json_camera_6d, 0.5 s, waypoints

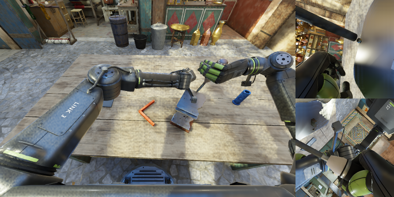R 227 -126 441, -73 -46 50, -64 71 -29, 0, tips 15 42 123, 21 49 125, 4 45 122, -12 47 122, -27 49 109. L 214 -103 641, -13 5 99, -86 49 -14, 5, tips 18 -33 107, 18 -61 108, 7 -44 74, -10 -40 66, -21 -39 59. Base. Head 0 50. Camera 570, 0 -64 -77
{"right": {"position": [0.227, -0.126, 0.441], "rotation": [0.221, 0.537, 0.814, -0.641, 0.709, -0.293], "gripper": 0.000, "thumb": [0.015, 0.042, 0.123], "index": [0.021, 0.049, 0.125], "middle": [0.004, 0.045, 0.122], "ring": [-0.012, 0.047, 0.122], "little": [-0.027, 0.049, 0.109]}, "left": {"position": [0.214, -0.103, 0.641], "rotation": [0.494, 0.869, 0.025, -0.859, 0.492, -0.139], "gripper": 0.005, "thumb": [0.018, -0.033, 0.107], "index": [0.018, -0.061, 0.108], "middle": [0.007, -0.044, 0.074], "ring": [-0.010, -0.040, 0.066], "little": [-0.021, -0.039, 0.059]}, "base": [0.000, 0.000, 0.000], "head": [0.001, 0.872]}

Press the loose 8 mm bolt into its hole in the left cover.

{"right": {"position": [0.223, -0.120, 0.438], "rotation": [0.241, 0.507, 0.827, -0.636, 0.726, -0.260], "gripper": 0.000, "thumb": [0.023, 0.066, 0.112], "index": [0.018, 0.022, 0.109], "middle": [0.005, 0.044, 0.121], "ring": [-0.012, 0.047, 0.122], "little": [-0.028, 0.049, 0.108]}, "left": {"position": [0.214, -0.103, 0.640], "rotation": [0.494, 0.869, 0.025, -0.859, 0.492, -0.139], "gripper": 0.005, "thumb": [0.018, -0.033, 0.107], "index": [0.018, -0.061, 0.108], "middle": [0.007, -0.044, 0.075], "ring": [-0.010, -0.040, 0.065], "little": [-0.021, -0.039, 0.059]}, "base": [0.000, 0.000, 0.000], "head": [0.001, 0.872]}
